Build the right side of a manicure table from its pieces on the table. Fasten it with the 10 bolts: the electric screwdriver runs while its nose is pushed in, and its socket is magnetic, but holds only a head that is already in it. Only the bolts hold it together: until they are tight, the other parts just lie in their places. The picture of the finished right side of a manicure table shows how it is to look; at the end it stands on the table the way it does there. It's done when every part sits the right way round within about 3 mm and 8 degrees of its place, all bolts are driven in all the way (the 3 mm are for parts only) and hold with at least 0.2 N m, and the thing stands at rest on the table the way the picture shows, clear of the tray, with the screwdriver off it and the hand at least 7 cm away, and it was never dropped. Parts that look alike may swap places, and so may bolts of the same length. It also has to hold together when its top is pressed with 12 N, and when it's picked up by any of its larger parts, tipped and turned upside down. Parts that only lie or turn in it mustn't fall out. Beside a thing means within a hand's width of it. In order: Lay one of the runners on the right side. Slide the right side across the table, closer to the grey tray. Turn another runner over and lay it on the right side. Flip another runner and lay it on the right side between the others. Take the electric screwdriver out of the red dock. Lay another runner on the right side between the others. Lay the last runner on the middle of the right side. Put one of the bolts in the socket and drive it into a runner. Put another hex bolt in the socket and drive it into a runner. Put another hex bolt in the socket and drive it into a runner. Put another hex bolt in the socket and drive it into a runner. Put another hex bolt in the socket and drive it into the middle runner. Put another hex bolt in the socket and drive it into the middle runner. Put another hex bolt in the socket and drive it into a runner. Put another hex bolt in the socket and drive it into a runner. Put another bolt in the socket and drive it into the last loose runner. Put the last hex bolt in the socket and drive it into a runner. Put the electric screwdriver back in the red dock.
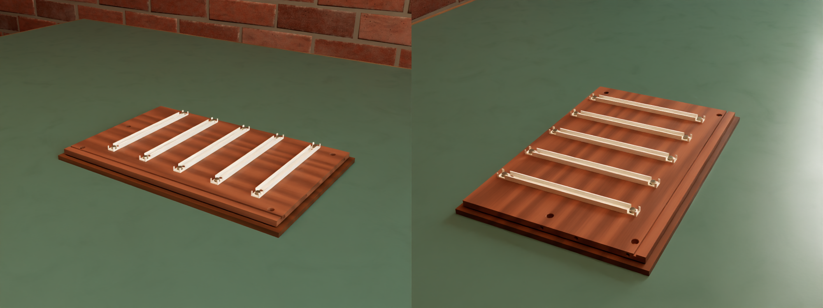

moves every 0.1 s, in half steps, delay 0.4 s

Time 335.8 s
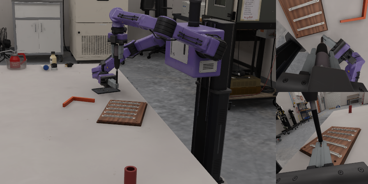C517 R474643742554506416416500446003e492613851 L474605742500600500416500554032e530554680

R502498499498500501500 L500504500
R501498502516500510500 L500508500
R499498503521500512500e495476518 L502510499
R499496503516500510500
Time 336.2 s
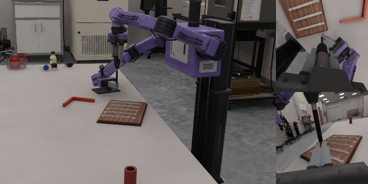C517 R474643741553489416415500447003e494618848 L474605742500600500416500554032e530554680

hold
L503506501
hold
R502496499 L501506504
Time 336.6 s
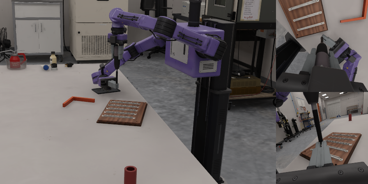C517 R474644742553500415415500447003e493615850 L474606742500600500415500553032e530555679

hold
L499504504
L498504501
R500500500500500500500 L500498500500500500500
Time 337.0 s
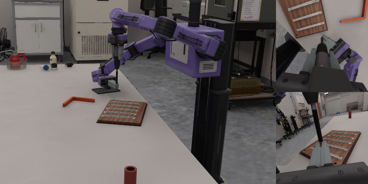C517 R474643742553502415415500447003e493614851 L474606742500600500415500553032e530555679

hold
hold
hold
L502502499
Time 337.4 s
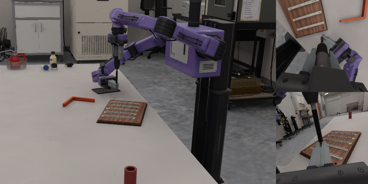C517 R474643742553501415415500447003e493614851 L474606742500600500415500553032e530555680

hold
hold
hold
hold
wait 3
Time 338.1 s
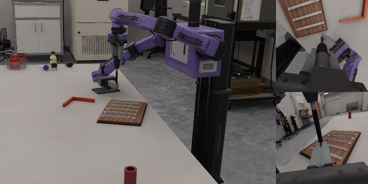C517 R474644742553502415415500447003e493614851 L474606742500600501415500553032e530554680

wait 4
R502498499500500500515
R502498499500500500507 L502500499
hold
hold
R501500502 L502494499
hold
R496500508 L503494497
R489502518 L508492491
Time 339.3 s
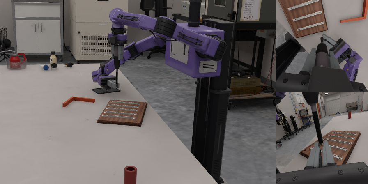C517 R474643741553502415415500447010e493614851 L474606742500600500415500553032e530555680

R479504534506500505500 L519494479
R472508553515500514500 L531498465
R469514568530498530504 L547508448
R469518581550496545500e506432553 L558522432
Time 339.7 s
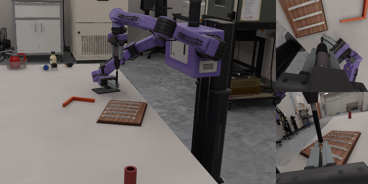C517 R474643742553502415415500447009e493614851 L474606742500600500415500553032e530554679

R465522595567494561497 L571534419
R458528605578490570500 L581544410
R450528616585486576500 L584546407
R448528621590484574500e508442527 L583546409
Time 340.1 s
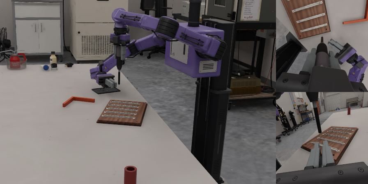C517 R469645751552516416416497447013e493607857 L479606736500600500415499553032e535554669

R444522622592482574500 L573544419499502498500
R441520621590480568500 L560544437
R446520609582480560500 L543538457
R455524592567484546505 L526532475
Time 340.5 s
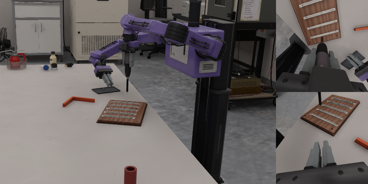C517 R462650769539568438422489438010e495593865 L492613721499600501415499553032e546558653

R468528565547490531500 L512522490
R482528537529494518500 L504512499
R493526517515496508497e496512493 L501506502
R499520504
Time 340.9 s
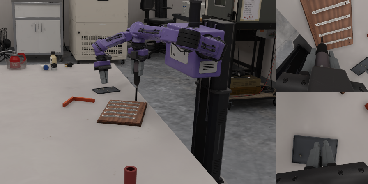C517 R453654788511598483433494426010e495589866 L502621711500600501416500554032e554562644

R502514499 L502500499
hold
hold
R500502500
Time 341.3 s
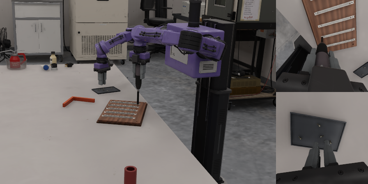C517 R450658795500600500436500423012e494590865 L503623710500600500416500554032e554563644

hold
hold
hold
hold
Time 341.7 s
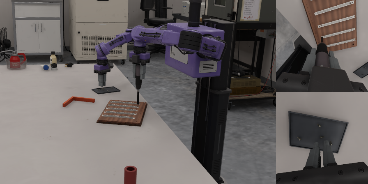C517 R450659794500600500436500423012e494591864 L503623710500600500416500554032e554563644

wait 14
L501500502
L501504504
R502500499 L502508506
R503504497 L504510505
R508510493 L503510503
R515516489 L501508502
